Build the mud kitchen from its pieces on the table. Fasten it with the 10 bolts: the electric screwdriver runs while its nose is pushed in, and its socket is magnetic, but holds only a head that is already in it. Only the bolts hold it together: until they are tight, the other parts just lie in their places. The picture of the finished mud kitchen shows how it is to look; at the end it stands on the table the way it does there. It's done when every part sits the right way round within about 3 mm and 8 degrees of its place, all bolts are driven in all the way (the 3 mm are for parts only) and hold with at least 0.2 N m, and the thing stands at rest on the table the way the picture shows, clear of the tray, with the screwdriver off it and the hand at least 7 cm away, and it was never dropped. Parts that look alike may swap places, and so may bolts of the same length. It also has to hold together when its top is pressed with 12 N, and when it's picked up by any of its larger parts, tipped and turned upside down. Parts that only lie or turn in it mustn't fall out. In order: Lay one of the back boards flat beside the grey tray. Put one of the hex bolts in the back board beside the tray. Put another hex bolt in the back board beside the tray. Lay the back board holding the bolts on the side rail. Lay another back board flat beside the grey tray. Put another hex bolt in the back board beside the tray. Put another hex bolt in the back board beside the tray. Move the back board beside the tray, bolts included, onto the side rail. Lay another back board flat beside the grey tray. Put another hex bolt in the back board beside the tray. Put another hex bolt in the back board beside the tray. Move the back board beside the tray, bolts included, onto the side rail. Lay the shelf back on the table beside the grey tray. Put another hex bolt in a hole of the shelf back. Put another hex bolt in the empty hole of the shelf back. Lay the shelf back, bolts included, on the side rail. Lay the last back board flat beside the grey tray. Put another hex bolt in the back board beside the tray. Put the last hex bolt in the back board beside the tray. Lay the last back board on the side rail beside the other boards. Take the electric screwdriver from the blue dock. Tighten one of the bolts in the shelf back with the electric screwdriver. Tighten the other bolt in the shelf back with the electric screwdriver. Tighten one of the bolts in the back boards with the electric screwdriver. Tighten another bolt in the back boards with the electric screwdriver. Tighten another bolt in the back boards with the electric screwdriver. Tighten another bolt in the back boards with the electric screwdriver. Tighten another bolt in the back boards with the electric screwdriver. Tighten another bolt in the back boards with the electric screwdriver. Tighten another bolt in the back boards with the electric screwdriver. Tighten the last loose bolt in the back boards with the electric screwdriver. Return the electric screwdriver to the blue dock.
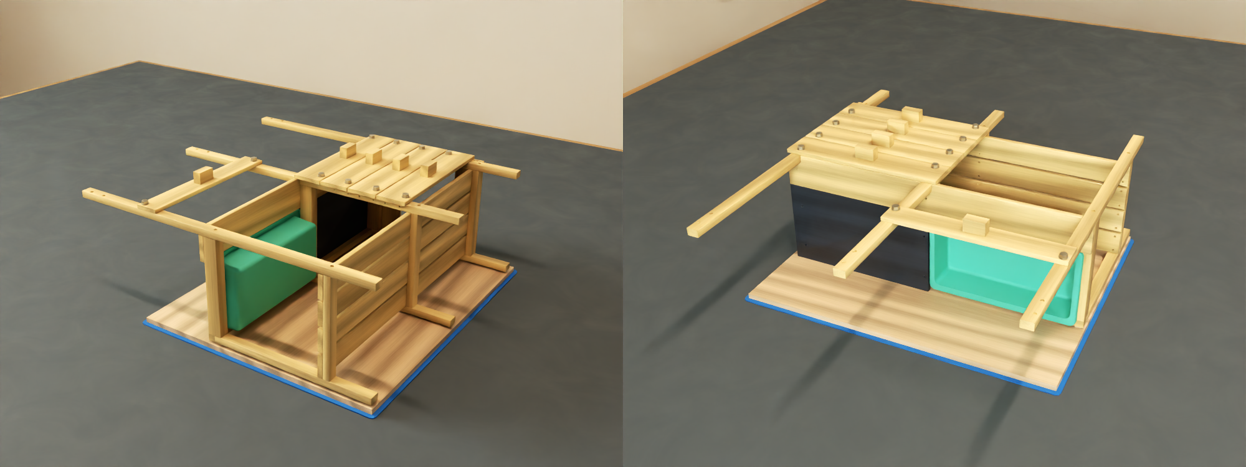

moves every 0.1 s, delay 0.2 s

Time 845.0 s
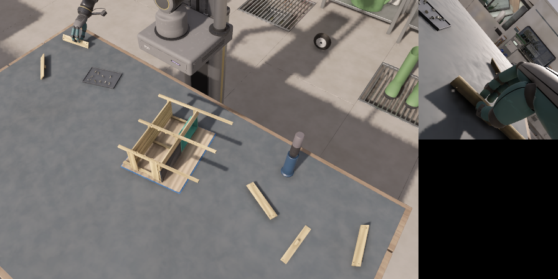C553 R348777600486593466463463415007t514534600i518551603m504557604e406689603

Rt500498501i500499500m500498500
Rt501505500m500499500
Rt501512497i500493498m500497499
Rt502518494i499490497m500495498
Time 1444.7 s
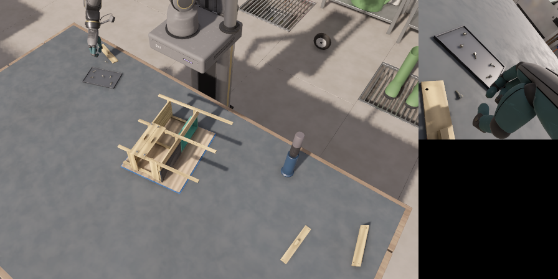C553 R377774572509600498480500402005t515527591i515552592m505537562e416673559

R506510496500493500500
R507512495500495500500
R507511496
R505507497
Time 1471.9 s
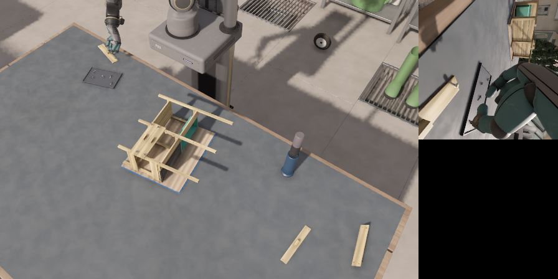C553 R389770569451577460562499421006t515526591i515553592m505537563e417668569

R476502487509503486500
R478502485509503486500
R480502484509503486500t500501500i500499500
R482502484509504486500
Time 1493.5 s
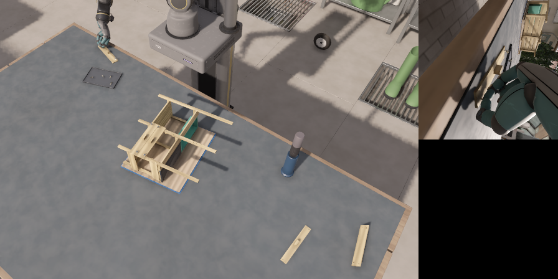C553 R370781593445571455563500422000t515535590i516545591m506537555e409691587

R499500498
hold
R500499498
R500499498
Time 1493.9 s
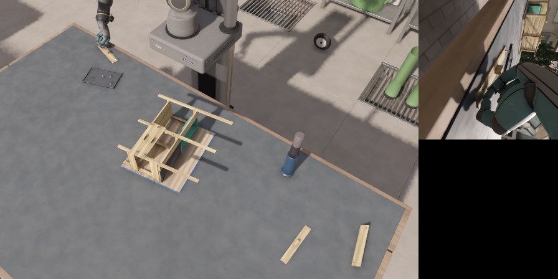C553 R370781593445571455563500422000t515534590i516545591m506537555e409691587

R500499499
hold
R500500500
R500500501
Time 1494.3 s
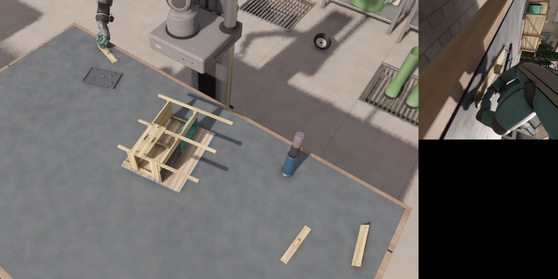C553 R370781593445571455563500422000t515534590i516545591m506537555e409691587

hold
hold
hold
hold
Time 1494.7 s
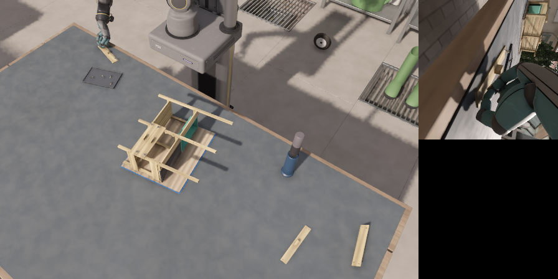C553 R370781593445571455563500422000t515534590i516545591m506537555e409691587

R500499499
R500500498
hold
hold
hold
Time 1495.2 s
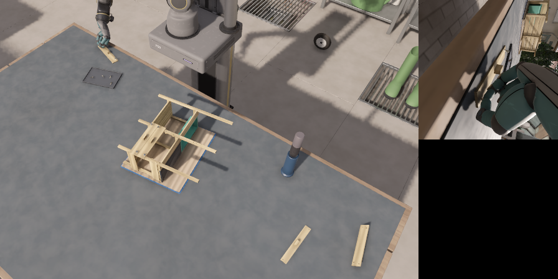C553 R370781593445571455563500422000t515534590i516545591m506537555e409691587

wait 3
R500499500
R501500501
hold
R500501500t501502499
R499500499
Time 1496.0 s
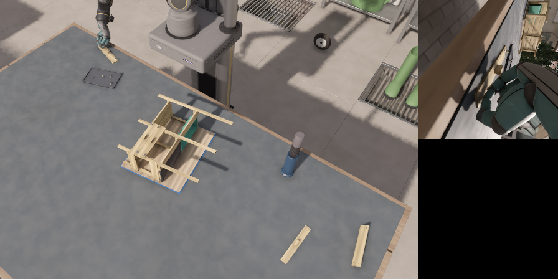C553 R370781593445571455563500422000t515534590i516545591m506537555e409691587

R499500498499500501500i500497499
R499500498496500505500
R500500499493500509500
R501501500492500511500
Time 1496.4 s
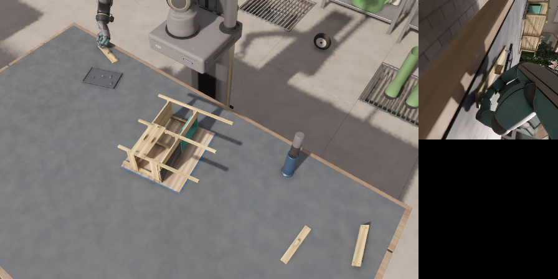C553 R370781593445570455563499422000t515534590i516545591m506537555e409691587

R502501501492500511500
R502501500492500511500
R501501500491500511500
R501501500491500511500
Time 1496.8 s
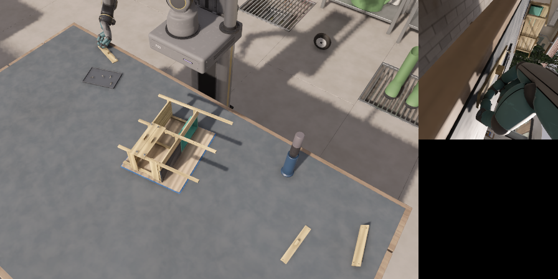C553 R370781593436557448563500422000t515534590i516545591m506537555e410693591

R501501500492500510500
hold
hold
hold
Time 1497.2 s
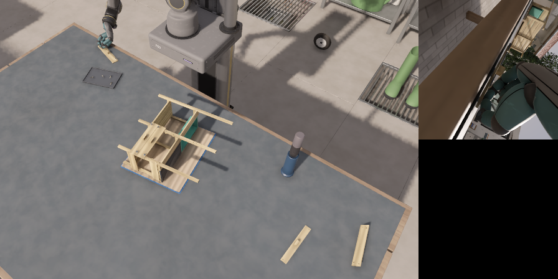C553 R371780593430542443563499422000t515534590i516545591m506537555e411698596

hold
hold
Rt501501499i501498499
Rt500501500i500499500
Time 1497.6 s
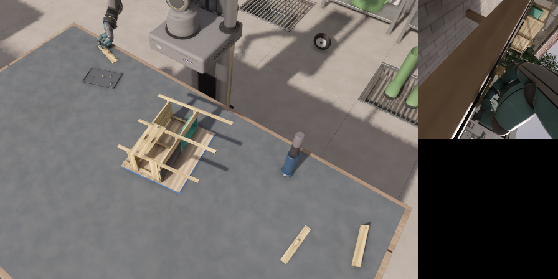C553 R371780593429541442563499422000t515534590i516545591m506537555e411698597

Rt500499500i500501500
R500500500t500498500i500502500
Rt500497500i499503500
Rt500497500i499503500
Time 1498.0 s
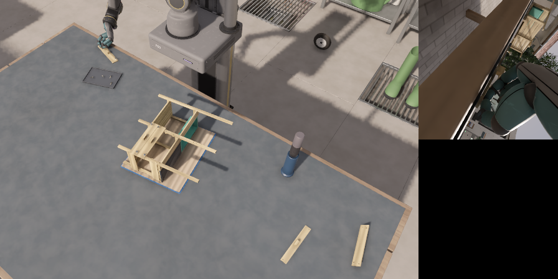C553 R371780593429541442563499422000t515534590i516545591m506537555e411698597

Ri499503500
hold
hold
hold
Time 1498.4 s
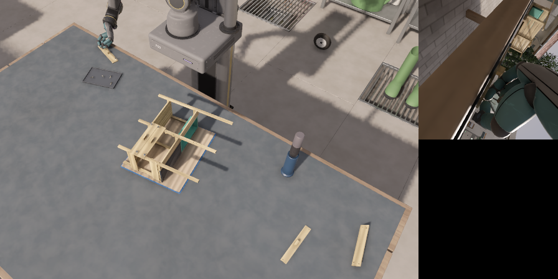C553 R371781593429541442563499422000t514531590i515548591m506537555e411698597

Rt500496500i499503500m500500501
Rt500495500i499504500m500499504
Rm500500505
Rt500498501m500500505
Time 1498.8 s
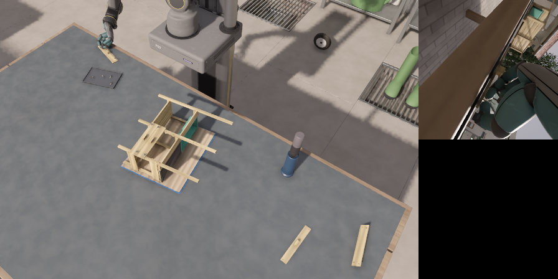C553 R371781593429541442563499422002t514529590i515550591m506537556e411698597

R500499499500500501500
R501497501499500502500m499500502
R502495502498500503500
R502494503497500504500
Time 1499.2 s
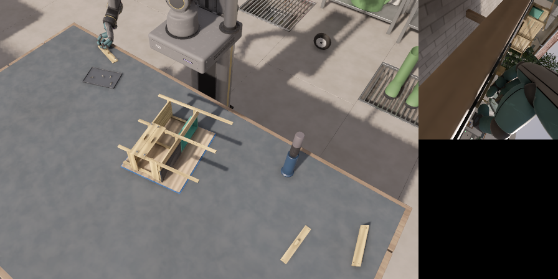C553 R371780593429541442563500422006t514526590i515553591m506537561e411698597

R502493502m500500501
R500490500502500498500e502486502
R499487498506500492500
R498485497509500488500
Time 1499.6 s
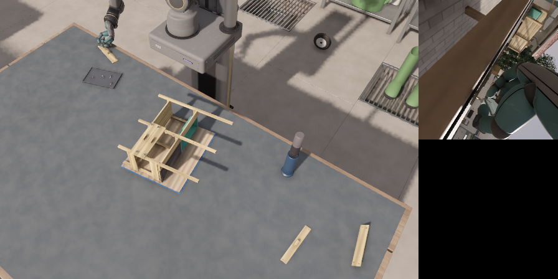C553 R371778594428536441563500422006t514526591i515553591m505537562e412698598

R498485497510500486500
R498484497510500486500
R498484496510500486500
R498485496510500487500
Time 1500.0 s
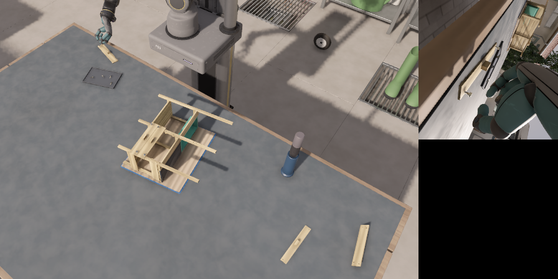C553 R371773594434553447563500422006t514526591i515553591m505537562e412689595

R497487496510500488500
R497491497507500492500
hold
hold
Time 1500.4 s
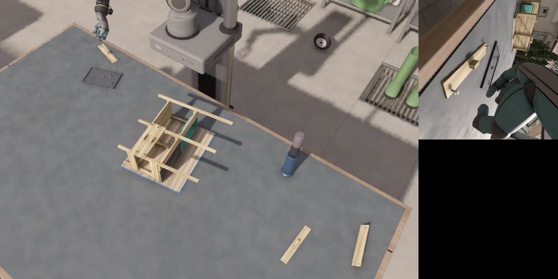C553 R370769593443569455562500422006t514526591i515553591m505537562e412682587

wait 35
Rt500499500i500501501
R500499499501499498500
R499498498502499496500t500498500i500501500
R498495496505499493500t500498500i500501500
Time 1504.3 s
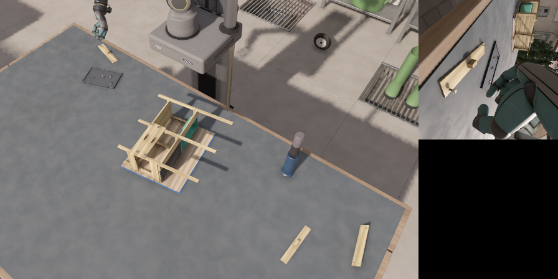C553 R370768592445571456563500422006t514526591i515553591m505537562e412680586

R497493494508499489500t500499500
R497491492510499487500t500498500i499502500
R497491491511500485500t500499500i499501500
R498490491511500485500t500497500i500503500
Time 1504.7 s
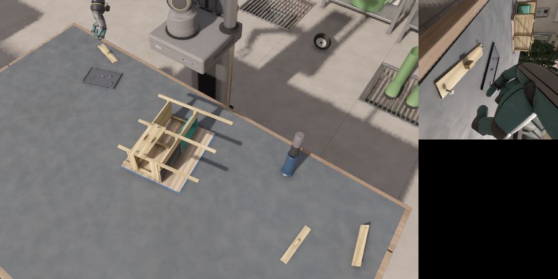C553 R370767591451577459564499423009t514524591i515554592m505537562e412679583

R498490490511500485500t500499500i500501500
R499490490511500485500t500497500i500503500
R500490489512500485500t500499500i500501500
R501490487512500486500t500497500i500502500
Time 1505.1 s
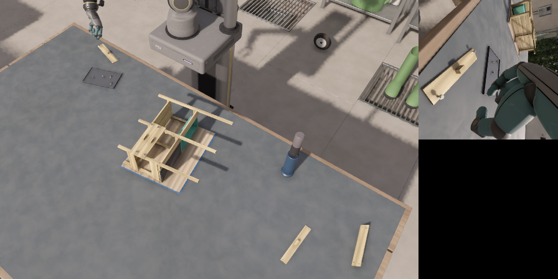C553 R369764589467590471564499423012t514522591i514557592m505537562e412677576

R502491486512500486500
R502491485511500486500
R503491486511500486500
R503491488509500489500
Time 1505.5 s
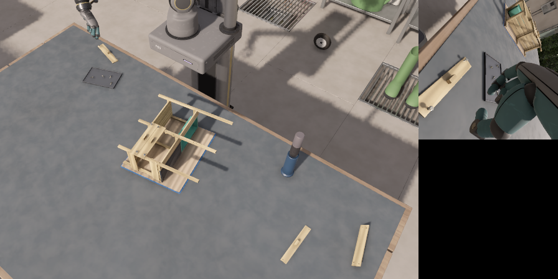C553 R370761585484598485563499423015t514520591i514559592m505537562e413676568

R502493491507500492500
R501496494504500495500
hold
hold
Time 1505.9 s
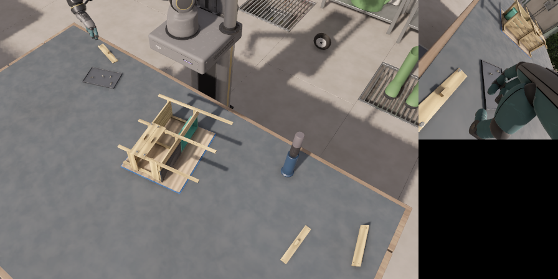C553 R372758581497600497563499423016t514519591i514559592m505537562e414677563

hold
hold
R500499500
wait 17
R501501500
R503507500
R507514501
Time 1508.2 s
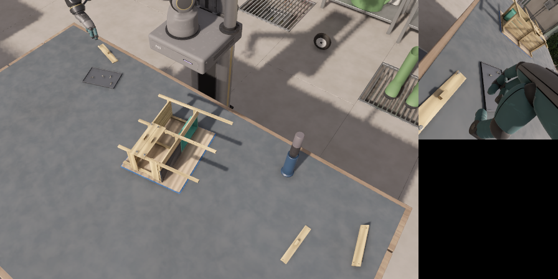C553 R372758580500600499563499423016t514519591i514559592m505537562e414677563

R512525503
R516532505500501500500
R519537506
R519535505
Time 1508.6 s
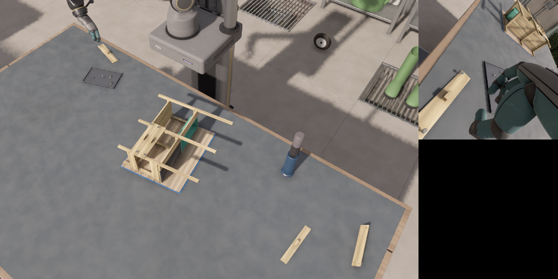C553 R374762581500600499563499423016t514519591i514559592m505537562e413678562

R516530503
R510523501
R505517500
R502513500
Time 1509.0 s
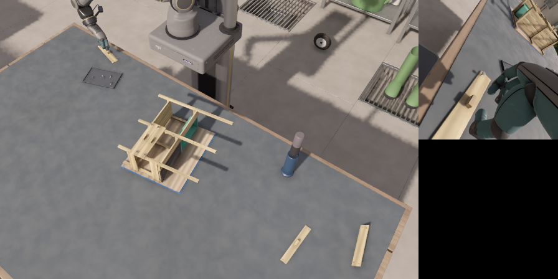C553 R380774583500600499563499422016t514519591i514559592m505537562e412683562

R501509500
R500506499
R500505499
R500504499
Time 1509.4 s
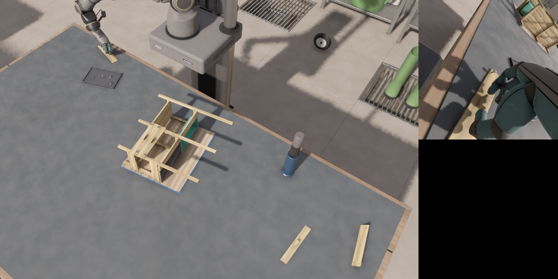C553 R382781583500600499563499422016t514519591i514559592m505537562e411686563

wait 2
R499501499
Ri499501500
hold
Ri499501500
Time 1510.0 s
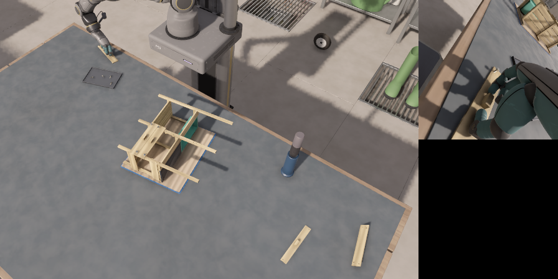C553 R382783583500600499563499422016t514519591i515559592m505537562e411687563

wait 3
Ri499501501
hold
Rt500501500i500499500
Rt500504499i500497499m500500498
R500500500t500506498i501495498m500500497
Ri501495499
Rt500504499m500500497
Rt500503500i500498500m500500497
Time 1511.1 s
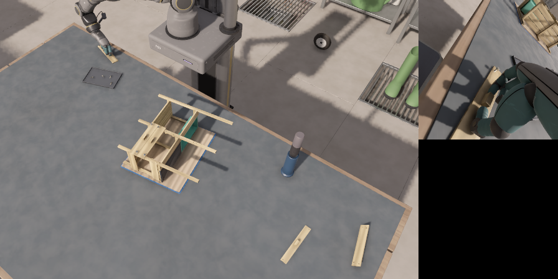C553 R382783583500600499563499422011t514523589i515556590m505537560e411687563

Rt500503500i500497500
Rm500500497
Rt501503499i501496499
Rt501504499m500500498
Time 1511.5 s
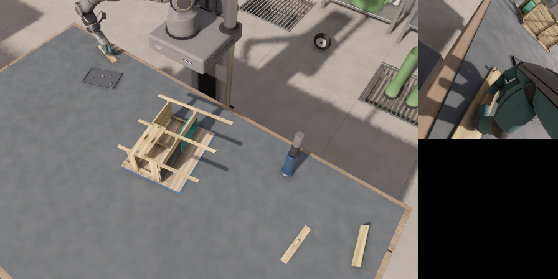C553 R382783583500600499562499422007t514526589i515553590m505537557e411687563

Ri501496499m500500498
Rt500503500i500497500
Rt500501500i500498500
R500501500t500502499i500497499m500500501
Rt501504498i501496498m500501500
hold
Rt501505499m500501499
Ri500495499
Rm500500499
hold
Ri501495498
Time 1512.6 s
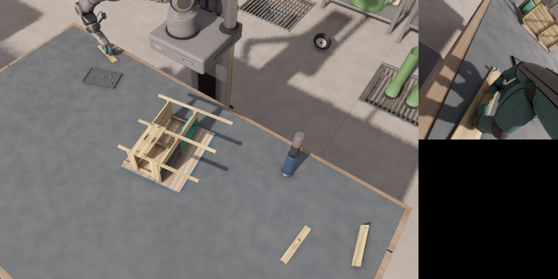C553 R382783583500600499563499422007t515526590i515553591m505538553e411687563

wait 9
R500499499t500505498
R500496500
R500493500
R501490500
R501489499
R501488498
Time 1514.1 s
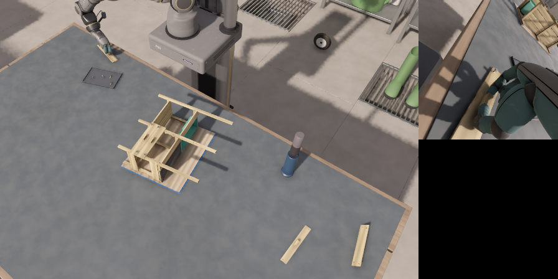C553 R382782583500600499563499422006t514526590i515553591m505538553e411686563

R501487494500502500500
R502487489500503500500
R503487484500505500500
R504488481500505499500
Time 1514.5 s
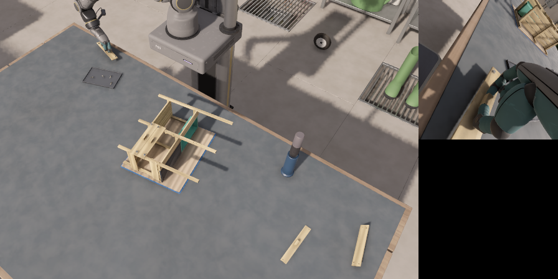C553 R382777582500600499562500421006t514526590i515553591m505538553e412683562

R504490479500506499500
R505493478500506500500
R506496478500506500500
R507498478500506500500
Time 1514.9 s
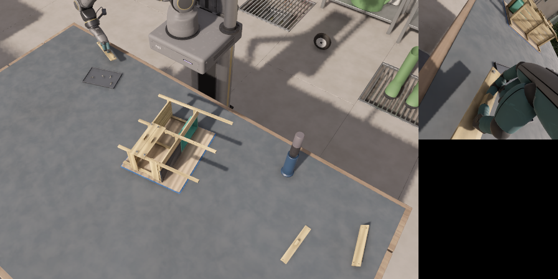C553 R384773576500600500557499418006t514526590i515553591m505538553e415678558

R507498477499507500500
R507499476499507500500
R506499476500506500500
R506500477500506500500
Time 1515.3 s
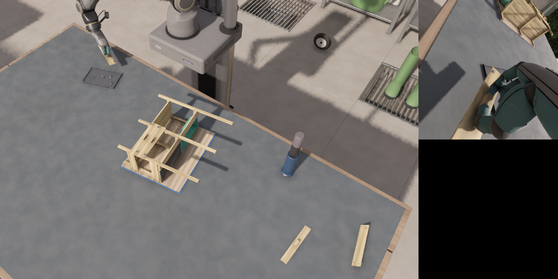C553 R387772568500600500550500413006t514526590i515553591m505538553e418673554

R507499477500506500500
R507499477500507500500
R507498477500506500500
R506499477500506500500
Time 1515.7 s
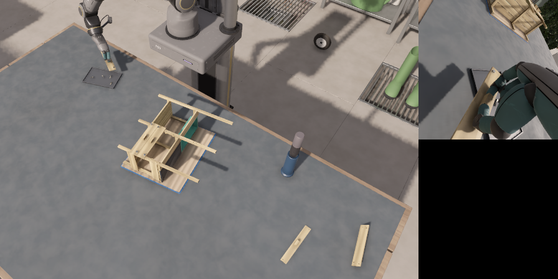C553 R389772559500600499543500410006t514526590i515553591m505538553e421670550

R506499477499506500500
R506499478499507500500
R507499478500506500500
R507499477500506500500
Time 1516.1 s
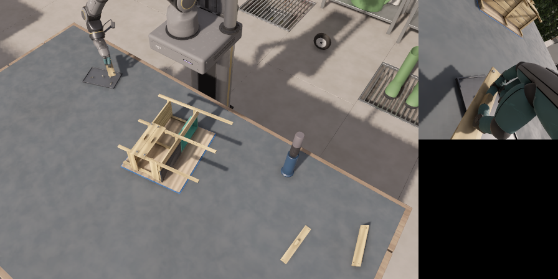C553 R392771551500600499535499406006t514526590i515553591m505538553e425667547

R508500476500506500500
R507500477499507500500
R507500478499506500500
R507499478500506500500
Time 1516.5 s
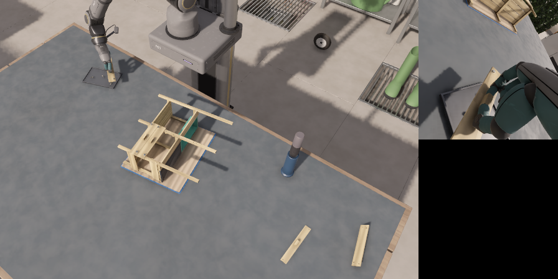C553 R395771543500600499528499404006t514526590i515553591m505538553e429664545

R508499477500506500500
R509499476500506500500
R508500477500506501500
R508500478500506501500
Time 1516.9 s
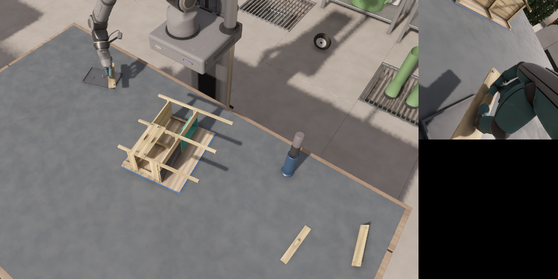C553 R398771535500600499520499402006t514526590i515553591m505538553e433662542

R507500478499506500500
R507500478499506500500
R507500477500506500500
R507499476500506500500
